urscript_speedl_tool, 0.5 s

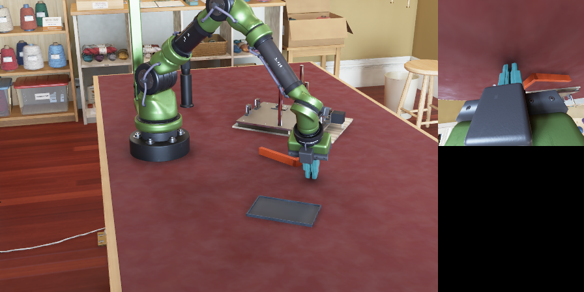R 225 598 1320, 16 91 40, -93 0 36, 6. Camera 617, 0 37 93, 100 1 0

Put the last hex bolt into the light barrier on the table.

speedl(in_tool([0.000, -0.001, 0.002, 0.00, 0.00, 0.00]), a=5)
rq_move(237)
